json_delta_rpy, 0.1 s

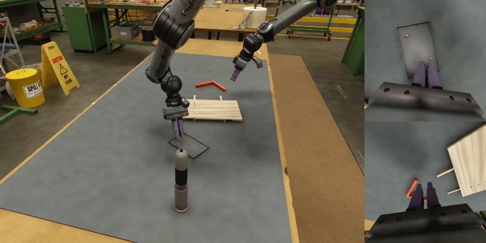R 308 -292 115, 33 9 -94, -26 97 0, 14. L 271 224 35, -35 19 -92, 47 88 0, 9. Base. Camera -255 855 626, 53 -65 -54, -78 -63 1

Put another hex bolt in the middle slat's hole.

{"left": {"position": {"x": -1.5, "y": 0.9, "z": -2.3}, "rotation": {"roll": -0.1, "pitch": 0.5, "yaw": 0.1}}}
